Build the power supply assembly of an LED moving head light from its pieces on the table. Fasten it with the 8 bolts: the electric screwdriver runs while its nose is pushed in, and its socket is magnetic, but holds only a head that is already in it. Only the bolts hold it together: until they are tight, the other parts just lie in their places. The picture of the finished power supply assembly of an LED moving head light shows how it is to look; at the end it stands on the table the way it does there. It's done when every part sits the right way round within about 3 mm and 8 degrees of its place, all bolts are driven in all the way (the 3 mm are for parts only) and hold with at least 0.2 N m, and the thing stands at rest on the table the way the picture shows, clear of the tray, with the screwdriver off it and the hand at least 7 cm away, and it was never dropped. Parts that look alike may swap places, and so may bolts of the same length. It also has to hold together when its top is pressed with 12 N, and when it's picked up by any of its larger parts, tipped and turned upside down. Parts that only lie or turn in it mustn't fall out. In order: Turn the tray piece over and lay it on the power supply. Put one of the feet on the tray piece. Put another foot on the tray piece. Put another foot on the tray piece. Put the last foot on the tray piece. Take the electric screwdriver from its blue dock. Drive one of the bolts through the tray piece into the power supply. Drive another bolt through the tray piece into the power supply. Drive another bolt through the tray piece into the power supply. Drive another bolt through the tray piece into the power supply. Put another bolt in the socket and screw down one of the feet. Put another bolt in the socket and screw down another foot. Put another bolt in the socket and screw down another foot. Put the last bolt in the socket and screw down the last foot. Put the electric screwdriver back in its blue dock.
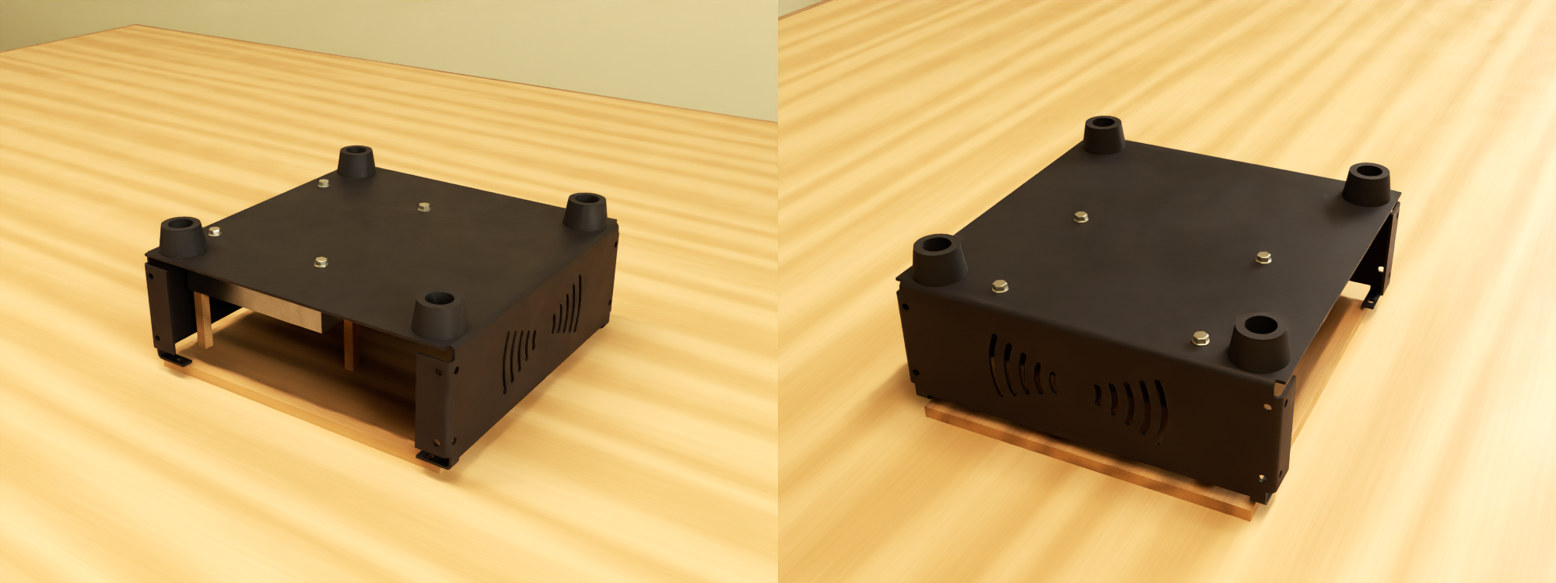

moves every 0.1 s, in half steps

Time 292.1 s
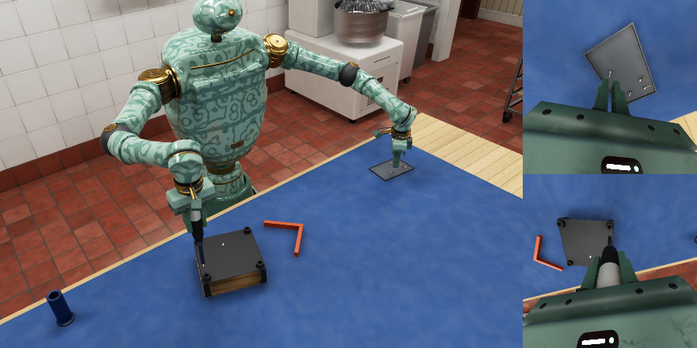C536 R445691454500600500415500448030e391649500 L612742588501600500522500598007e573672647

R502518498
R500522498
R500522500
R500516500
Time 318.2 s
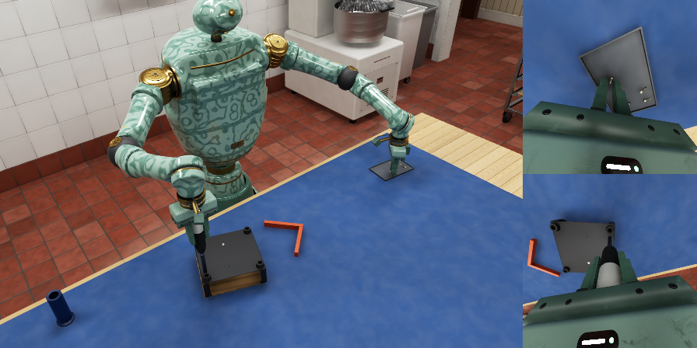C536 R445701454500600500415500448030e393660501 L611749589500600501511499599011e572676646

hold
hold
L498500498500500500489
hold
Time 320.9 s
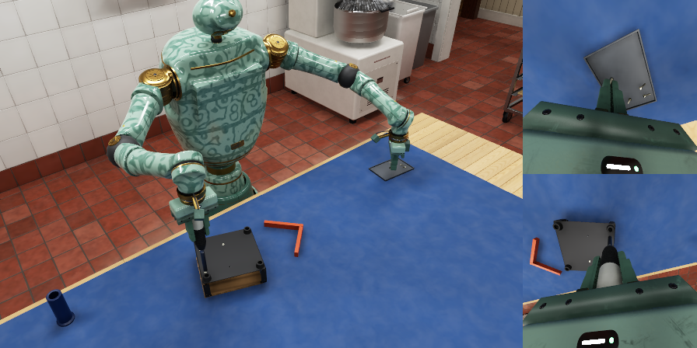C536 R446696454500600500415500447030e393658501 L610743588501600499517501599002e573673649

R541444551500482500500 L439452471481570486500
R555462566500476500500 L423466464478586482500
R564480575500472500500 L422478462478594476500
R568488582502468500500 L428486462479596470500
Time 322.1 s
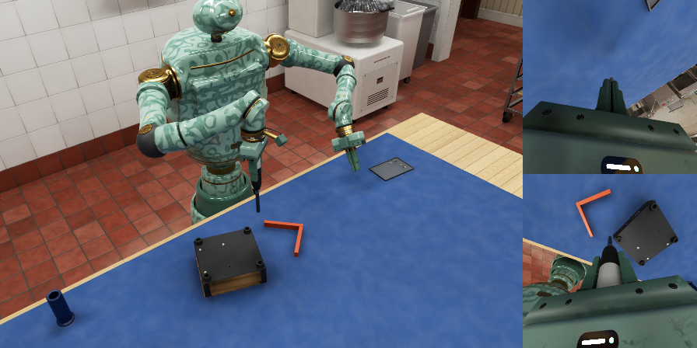C536 R486684501500600500475500403030e416650501 L570730566524576440573445459002e570674669

R564484579500458500500 L441484470494570425500
R566484581500460498500 L441484470496564421500
R564486577500462498500 L443484470496560419500
R552488564500470500500e556482522 L450486475497546429500
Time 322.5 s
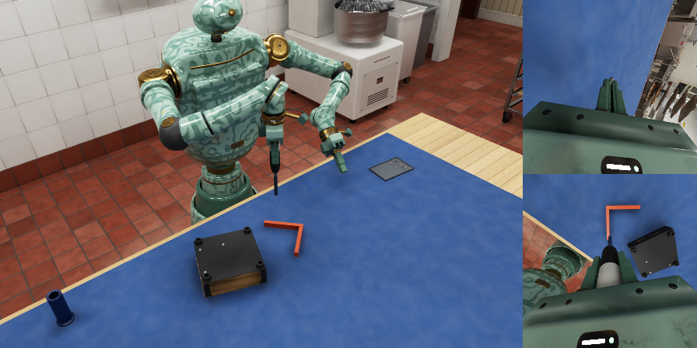C536 R499681518500600500505500400030e432648505 L557726559530559425506420440002e568679666

R539492550500478500500 L460488480498532445500
R532494542500482498500 L466490482499526454500
R530494539500484498500 L467490485501524456500e496514477
R530492539500486500500 L465492484501522454500
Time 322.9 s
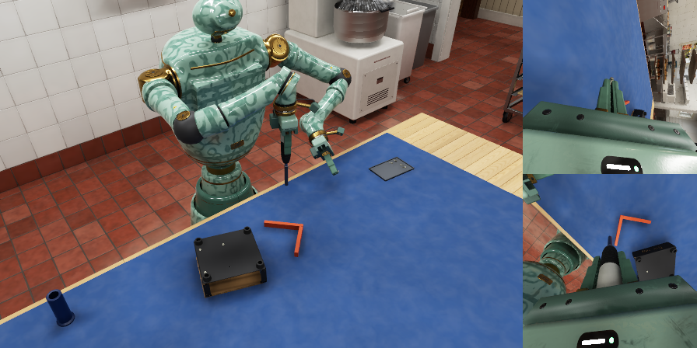C536 R507680528500600500520500402030e440646509 L549724555532546418463426444002e567684662

R530492539500486500500 L465490484501520454500
R530492537500486500500 L465490484501520454500
R530492537500488500500 L463490484501518452500
R527494531500490498500 L459490484501516452500
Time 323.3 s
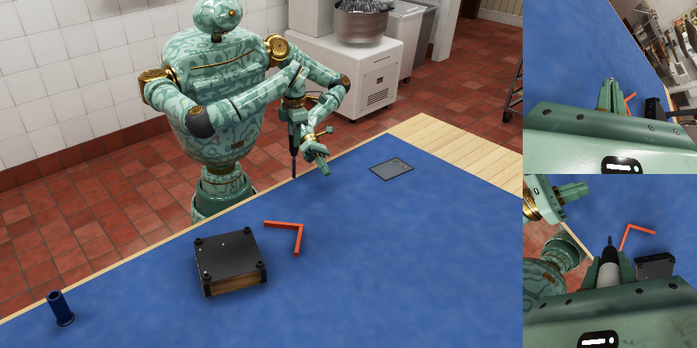C536 R514679536500600500529500404030e448645515 L542723552534536413433445451002e565688656

R521494526500492498500 L457490483501514454500
R518494524500494500500 L458490481501514454500
R516494522500494500500 L458488481501514454500e488516461
R516494520500494500500 L452488481501512452500
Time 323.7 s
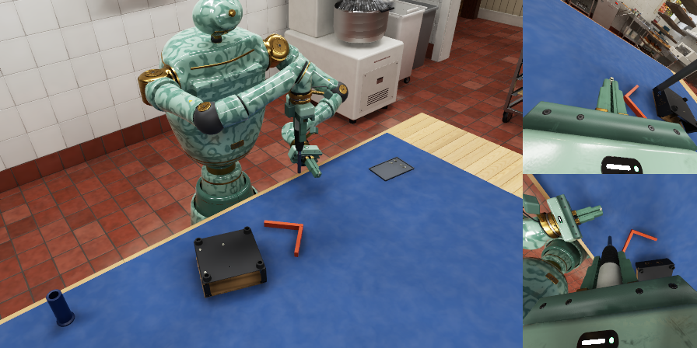C536 R518678541500600500534500406030e453644518 L533721548535524410413472459002e562693649

R512494517 L448488478503510452500
R507496511500498498500 L456492481502506462500
R502496504 L471494487500504478500
L485496494499502490500
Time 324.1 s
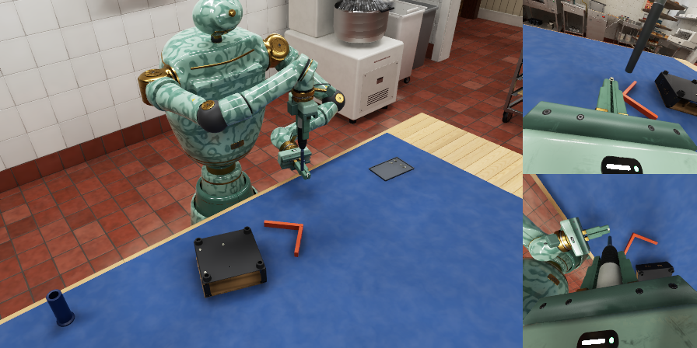C536 R520677543501600500536500407030e455644520 L524719544536515408407498463002e558698641

hold
hold
hold
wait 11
R502498502
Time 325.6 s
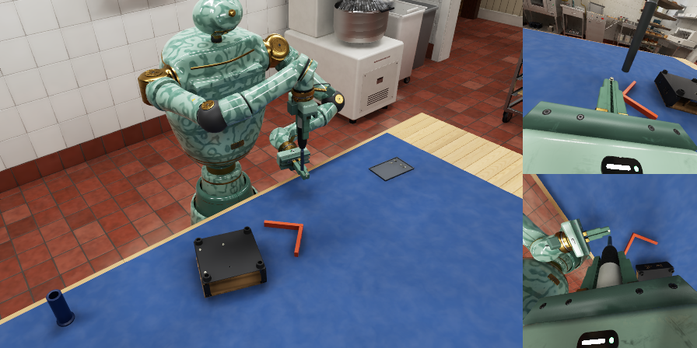C536 R520677543501600500536500407030e455644520 L523719544536515408407499463002e558698641

R504500502
R510504505
R515506508
R515508508
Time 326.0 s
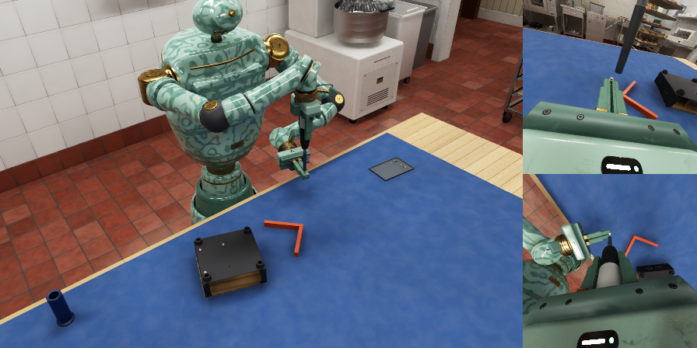C536 R523679544501600500536500407030e457645522 L523719544536515408407499463002e558698641

R510512503
R504508502
hold
hold
hold
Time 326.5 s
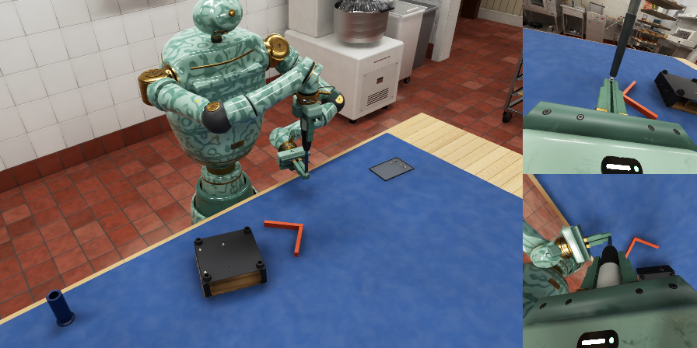C536 R524680545501600500536500407030e458647523 L523719544536515408407499463002e558698641

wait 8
R500500500
R500504502
R498506502
R498508502
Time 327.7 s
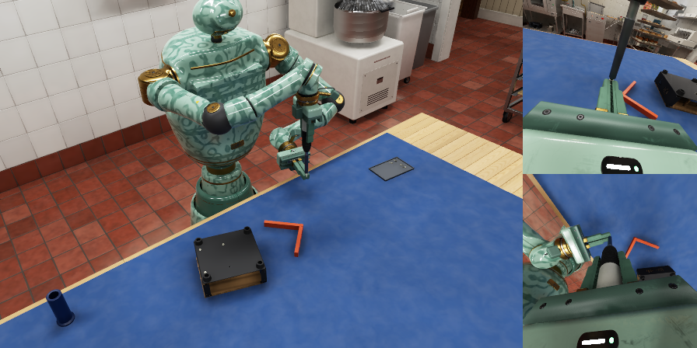C536 R524682545501600500536500407030e458648523 L523719544536515408407499463002e558698641

R498508500
R500510500
R500512500
R498512500
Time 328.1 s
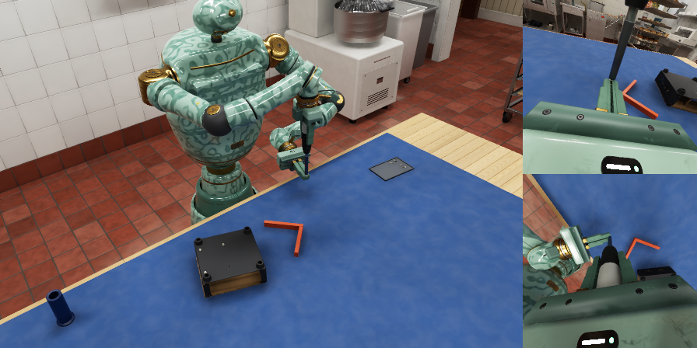C536 R524684545501600500536500407030e458649523 L523720544536516408407499463001e558698641

L500492500498500498500
R498504502
R498498502
R498496502
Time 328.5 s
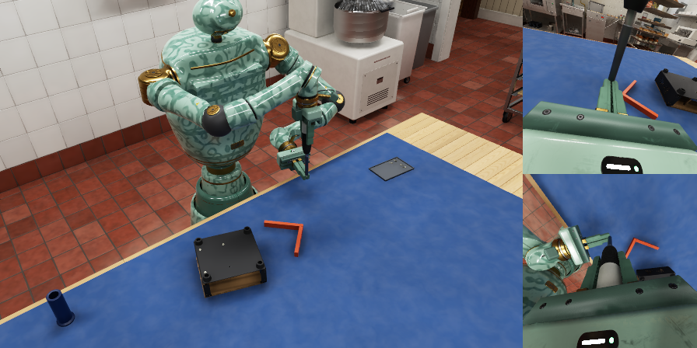C536 R524683544502600500536499407030e457649522 L523719544536516408407500464001e558698641

hold
R498500502
hold
hold
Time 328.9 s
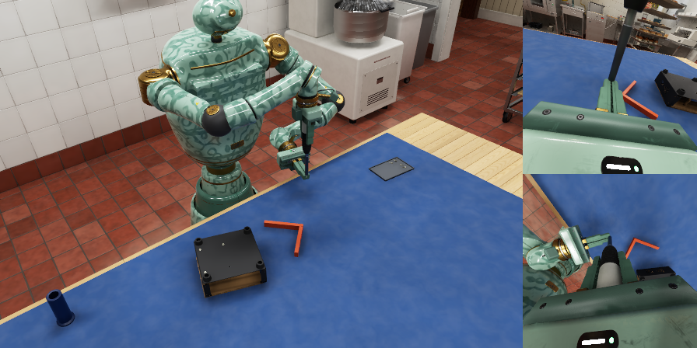C536 R524683544502600500536499407030e457649522 L523719544536515408407500463001e558698641

hold
hold
hold
hold
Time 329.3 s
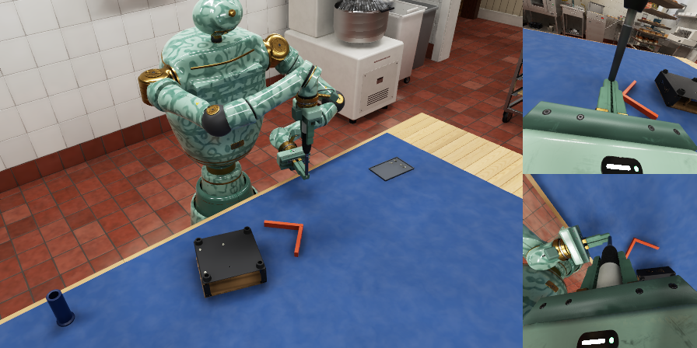C536 R524683544502600500536499407030e457649522 L523719544536515408407500463001e558698641

hold
hold
hold
hold
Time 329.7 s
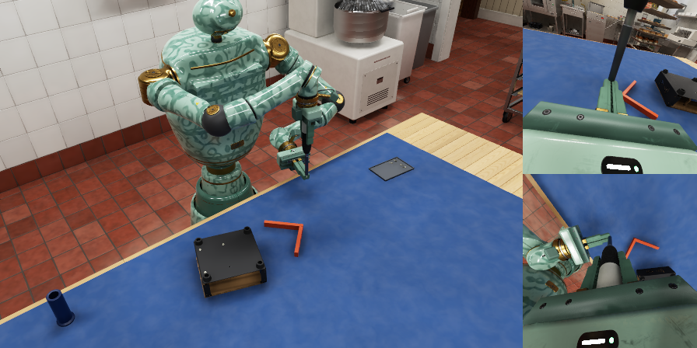C536 R524683544502600500536499407030e457649522 L523719544536515408407500463001e558698641

L500498500496500500500
L500498500492500497500
L500498500488500495500
L500498498485500494500
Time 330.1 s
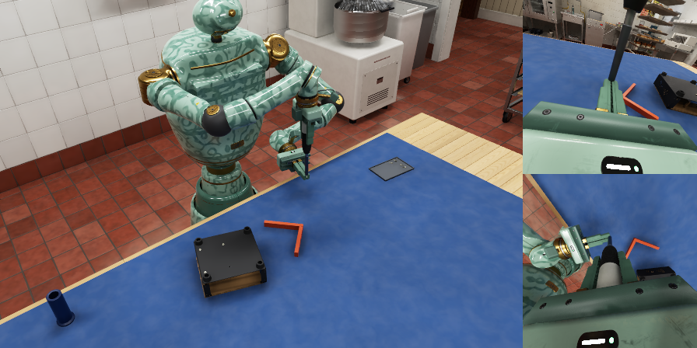C536 R524683544502600500536499407030e457649522 L523719544536508407407500464001e557698641

L500498500485500494500
L502498500486500495500
L502498500490500495500
L500498500
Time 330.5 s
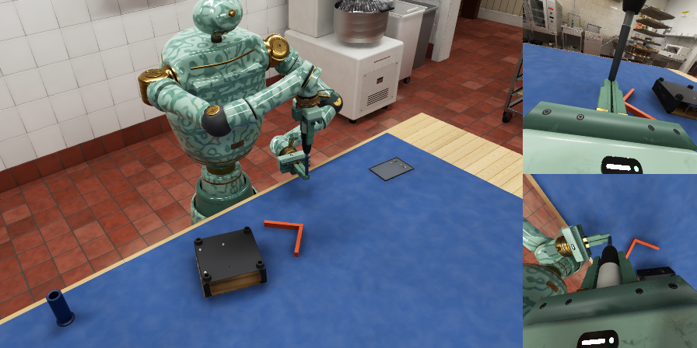C536 R524683544502600500536499407030e457649522 L524719543536499407407500464001e556700641

hold
hold
hold
hold
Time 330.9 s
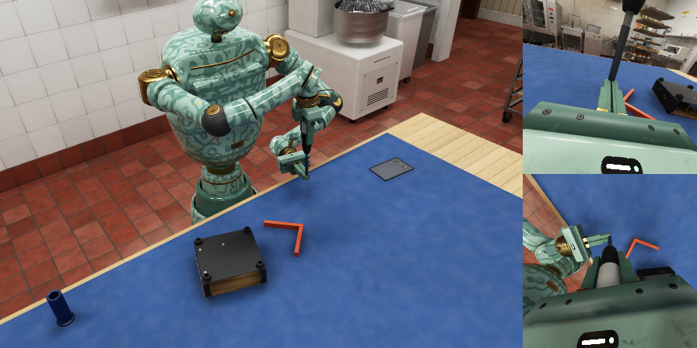C536 R524683544502600500536499407030e457649522 L523719543536499407407500464001e556700641

hold
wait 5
L500500500498500500514
R498496502
R500494500500500502500
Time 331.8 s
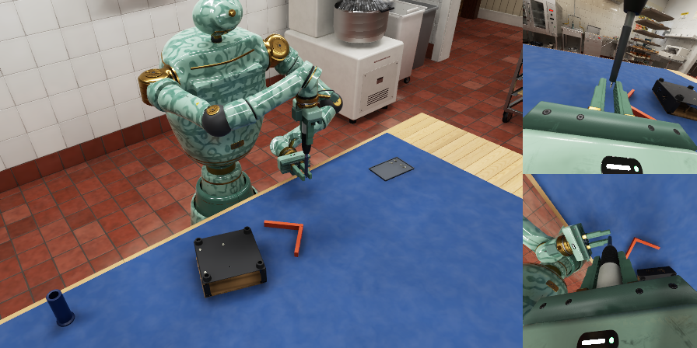C536 R524683544501600500536500407030e457649522 L524719543536498407407500464015e556700641

hold
L498498502
hold
hold
R498488502
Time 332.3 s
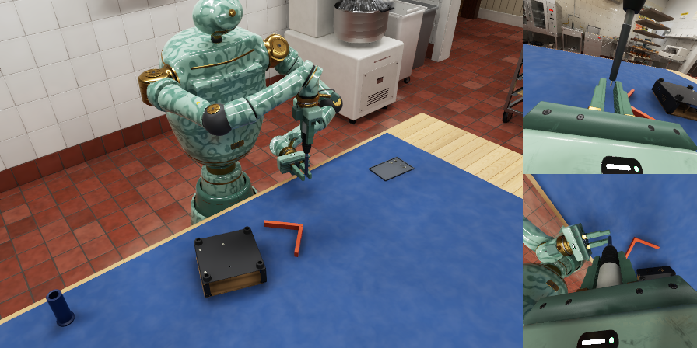C536 R524683544501600500536500407030e458649523 L524719543536498407407500464015e556700641

R500478502
R500474500
R500476500
R500482500
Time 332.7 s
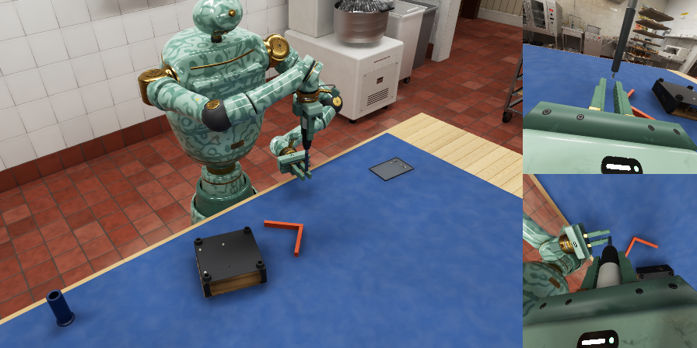C536 R524679544501600500536500407030e458645523 L524719543536498407407500464015e556700641

hold
hold
hold
hold
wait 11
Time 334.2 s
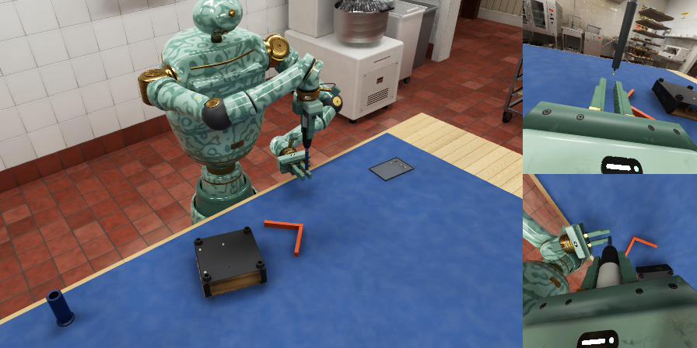C536 R524678544501600500536500407030e458644523 L524719543536498407407500464015e556700641

hold
hold
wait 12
R496498498 L497500506500500500497
R491498491500502500500 L495500512500500500507
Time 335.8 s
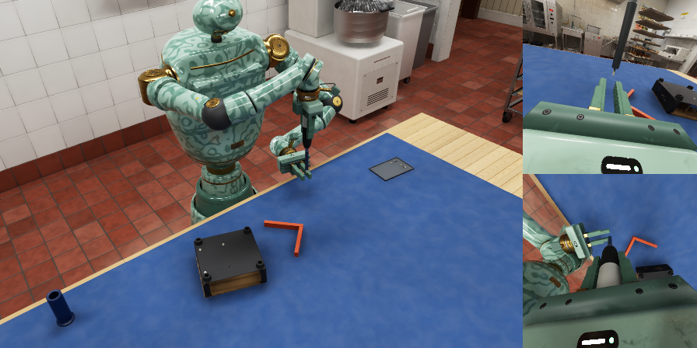C536 R524678544501600500536500407030e458644523 L523719544536499407407499464012e556700641

R480500478500508500500 L501500524502500502500
R470500463500512500500 L512502537506500505500e517484528
R459500445500518500500 L533508546511500509500
R449502430500526500500 L557512550519498514500
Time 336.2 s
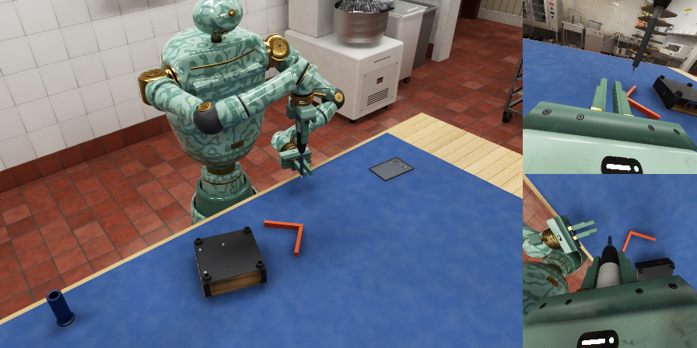C536 R518678536501600500528500404030e451645517 L527720551536504407407498464012e559697647

R440504419500534500500 L575514552526498519500
R436504417500540502500 L583516551530498523500
R435504415500544502500 L587520549535496528500e542408563
R435502413500546500500 L589520552539494530500
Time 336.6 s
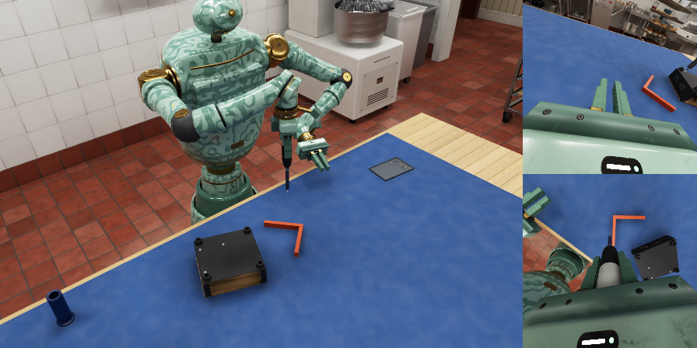C536 R505680519501600500500500400030e436644507 L544724562535530411408490461012e568681662

R435504415500548500500 L589520554541494530500
R435506415500550502500 L587522555545492533500
R437504415500550502500 L584520557547490533500
R437504415500552500500e439506484 L584518559547488531500
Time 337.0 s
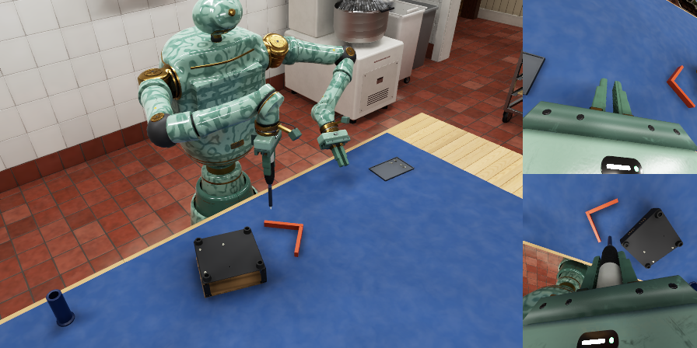C536 R492681500500600500464500407030e421644502 L562729573528563428414483451012e572662673

R435504415500550500500 L584516559547488531500
R435502415500548500500 L584514559547486531500
R437500413498546500500 L586512561547486529500
R437504415498542500500 L584514563548486525500
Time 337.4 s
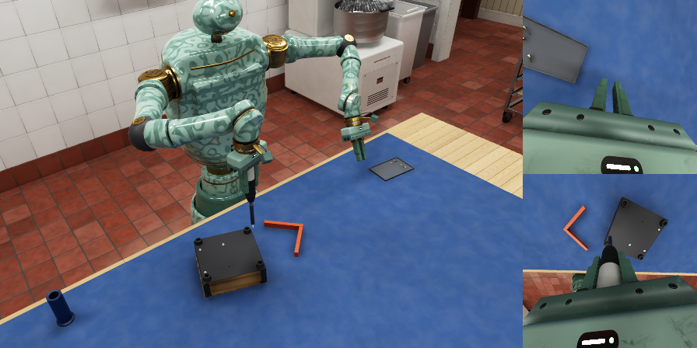C536 R478682481501600500433500425030e410645500 L581731585517588456424483438012e572654677

R439506415500538502500 L584514561546486523500
R438506417500534502500 L584512559544486521500e514490459
R445512428498528500500 L584512557540488518500
R458522445498518500500 L582514557535490516500
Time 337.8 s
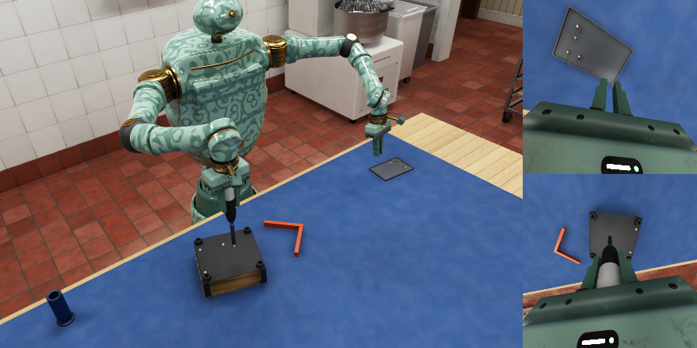C536 R465685464500600500417500445030e404646499 L599734597505599484432492427012e575652670

R474526465500510500500 L569522552529492511500
R490524485 L552532538521496506500
R498516498 L532532523512498501500
L513526511
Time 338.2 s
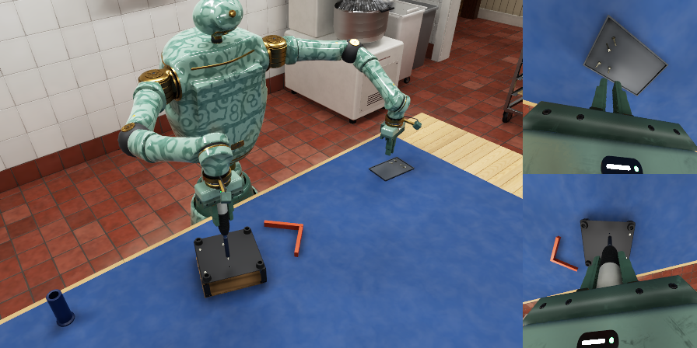C536 R462690459500600500414500449030e403649499 L610739605499600499436498424012e576655662

L502516504502500498500
R498496502 L500508502
L500502502
hold
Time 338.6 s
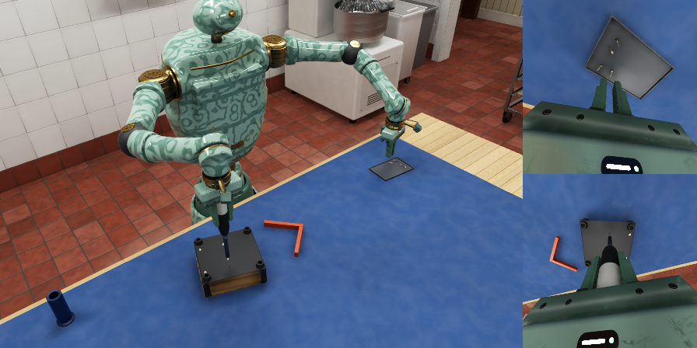C536 R462690459500600500414500448030e403649499 L611742605499600500436499424012e576656661

hold
hold
hold
hold
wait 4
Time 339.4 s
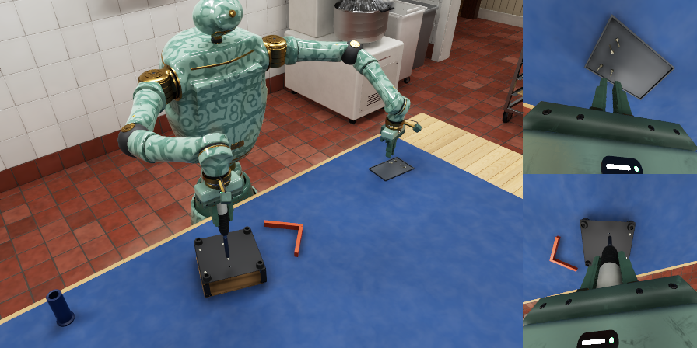C536 R462690459500600500414500448030e403649499 L611742605499600500436499424012e576656661

hold
hold
hold
hold
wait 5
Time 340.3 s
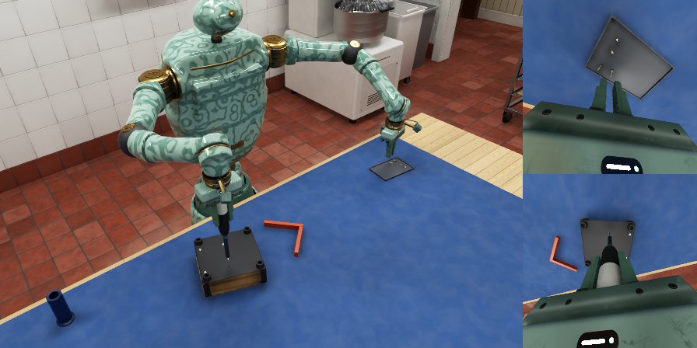C536 R462690459500600500414500448030e403649499 L611742605499600500436499424012e576656661

hold
hold
hold
hold
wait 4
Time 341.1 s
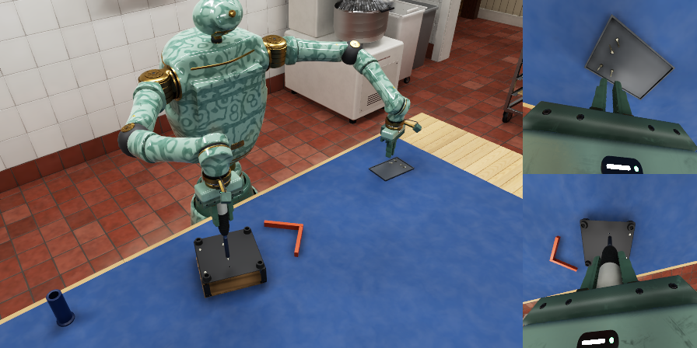C536 R462690459500600500414500448030e403649499 L611742605499600500436499424012e576656661

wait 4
R500500502
R500502500
R500510500
R500516500
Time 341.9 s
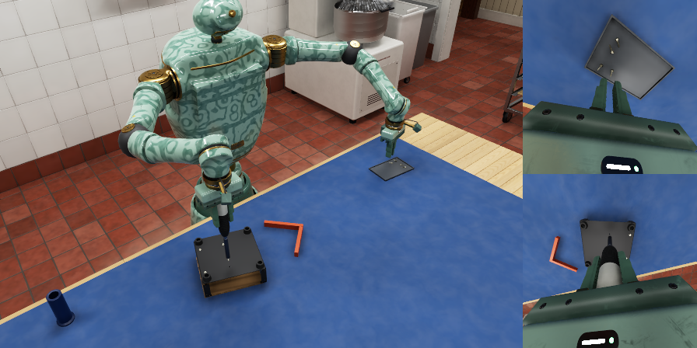C536 R462692459500600500414500448030e403650499 L611742605499600500436499424012e576656661

R500522500
R500520500
R500516500
R500512502
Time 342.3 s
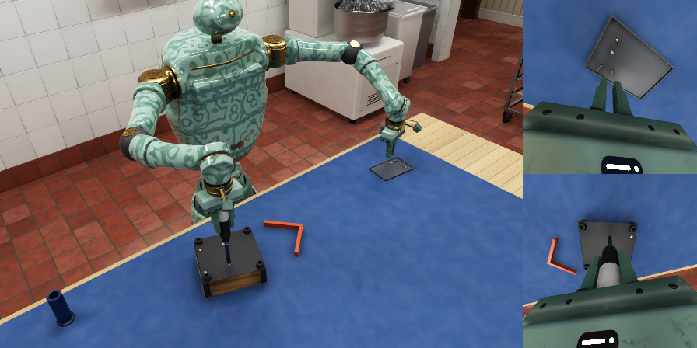C536 R462696459500600500414500448030e403653499 L611742605499600500436499424012e576656661

R500508502
R500504500
R500506500
hold
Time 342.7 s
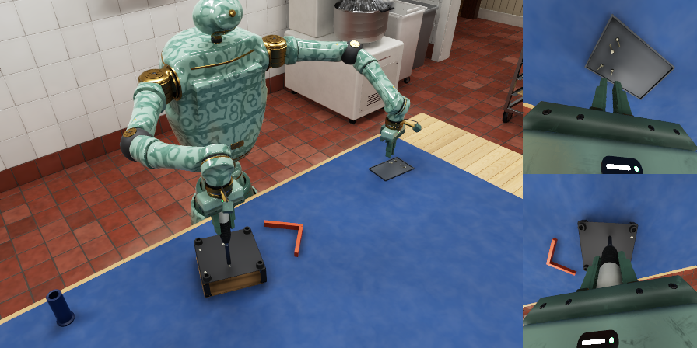C536 R462697459500600500414500448030e403653500 L611742606499600500436499423012e576656661

hold
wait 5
R500504502
hold
hold
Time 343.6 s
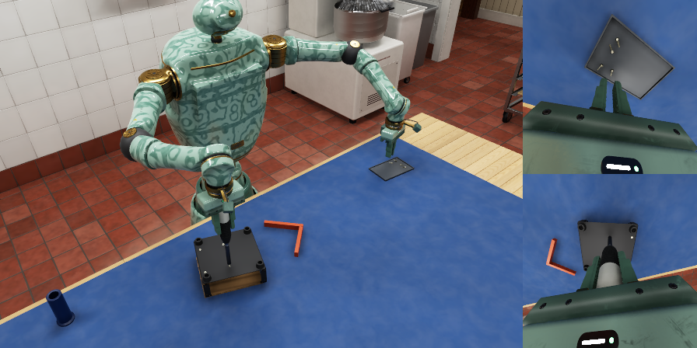C536 R462697459500600500414500448030e403653500 L611742606499600500436499424012e576656661

R498506502500500500500
R496506500
hold
R496504498
